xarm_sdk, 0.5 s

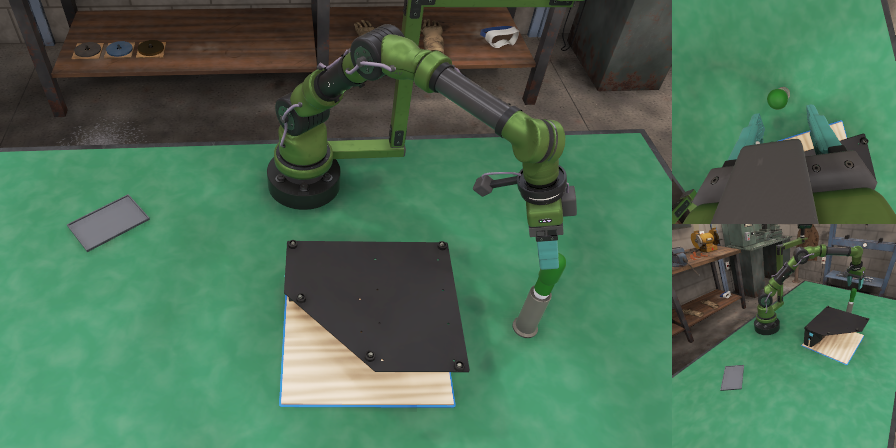R 424 383 253, 8 31 -95, 97 -24 1, 62. Camera 1041 -29 1005, -67 7 -74, 8 100 3
arm.set_servo_cartesian([424.3, 383.3, 252.6, 179.5, -18.7, 76.3])
arm.set_gripper_position(565)

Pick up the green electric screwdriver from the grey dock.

arm.set_servo_cartesian([422.2, 417.1, 203.1, 179.9, -30.0, 64.7])
